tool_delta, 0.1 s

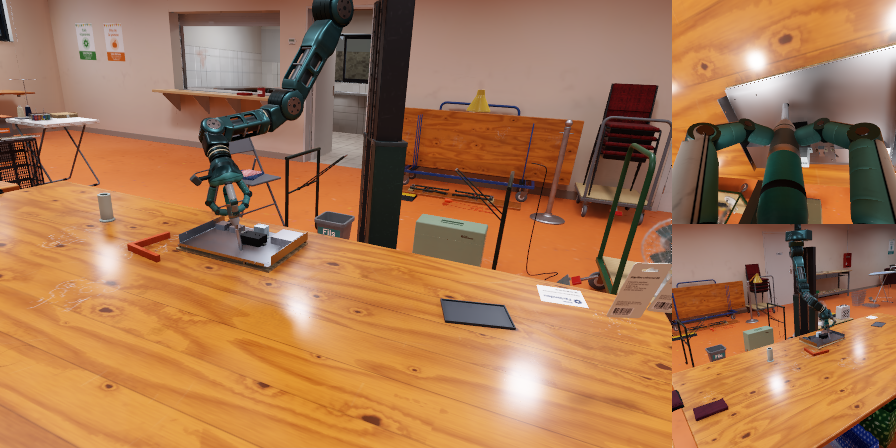R -264 380 1099, 22 97 -10, -35 17 92, 24, tips 0 -21 135, 18 11 134, -16 9 134. Base. Camera 494, 2 34 94, 100 -5 0

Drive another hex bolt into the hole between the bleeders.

R492493500492507499485t501512492i482487485m510496493 B500500500
